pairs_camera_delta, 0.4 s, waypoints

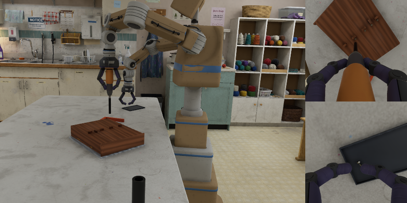R -185 25 1969, -6 97 25, 93 -3 36, 13, tips 0 -15 130, 0 15 131. L -210 -70 1309, -3 97 25, -100 -2 -6, 23, tips 0 19 145, 0 -21 145. Base. Camera 506, 3 -97 -23

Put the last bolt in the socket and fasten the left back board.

R: position x=+6 y=+0 z=-3 rotation rx=+2.7 ry=-27.3 rz=-6.5 grip=-1 thumb thumb_x=+0 thumb_y=+0 thumb_z=+0 index index_x=+0 index_y=+0 index_z=+0 | L: position x=+0 y=-1 z=+0 grip=-15 thumb thumb_x=+0 thumb_y=-28 thumb_z=-14 index index_x=+0 index_y=+41 index_z=-25 | base forward=+0 left=+0 turn_left=+0.0
